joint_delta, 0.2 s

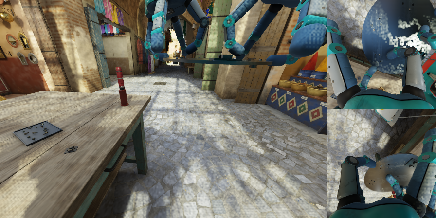R joints 99 59 -73 122 106 -74 8, 372 -104 256, 6 25 -97, 22 94 26, 34, tips 0 -24 112, 96 0 108, 0 23 111, -90 0 114. L joints 94 37 -64 97 -76 86 -22, 414 12 261, -6 -24 -97, -22 -94 25, 34, tips 0 24 111, 96 0 108, 0 -24 111, -96 0 108. Torso joints 395. Base. Head 7 25. Camera 170 9 259, 90 12 -42, 13 -99 0

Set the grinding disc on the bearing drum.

R506464502472499497481485t500510494i500500500m500500500r496500496 L494529505531502496529485t500500500i500500500m500514492r500500500 B500499511
